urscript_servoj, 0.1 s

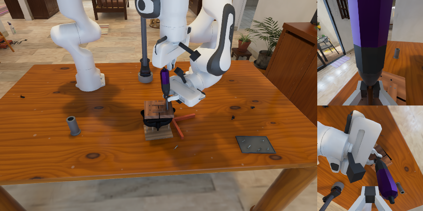R joints 25 13 25 102 -6 66 0, 475 99 340, 0 0 -100, 79 -61 0, 0. L joints -13 7 32 150 132 63 10, 500 91 210, 48 -87 -13, -88 -47 -8, 10. Camera 1118 3 669, -78 6 -63, 7 100 1
servoj([0.4401, 0.2269, 0.4304, 1.7769, -0.0976, 1.1573, -0.0066]) # right
rq_move(255) # right
servoj([-0.2339, 0.1218, 0.5597, 2.6246, 2.3079, 1.1064, 0.1747]) # left
rq_move(222) # left

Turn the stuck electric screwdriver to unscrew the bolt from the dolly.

servoj([0.4364, 0.2193, 0.4298, 1.7867, -0.0943, 1.1541, -0.0113]) # right
servoj([-0.2330, 0.1299, 0.5608, 2.6213, 2.3036, 1.1152, 0.1782]) # left
rq_move(255) # left
